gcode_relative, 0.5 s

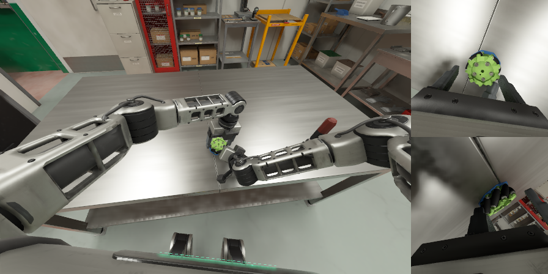R 465 -66 21, 78 12 -61, 17 90 39, 0. L 479 -20 41, -5 15 -99, 34 -92 -16, 90. Base. Head 5 50. Camera 117 6 516, 64 6 -77, 9 -100 0

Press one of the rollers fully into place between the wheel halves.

T1 G91 G1 X4.1 Y-0.7 Z-2.9
T2 G91 G1 X0.0 Y0.0 Z0.0 A0.0 B0.0 C0.0 S88.2
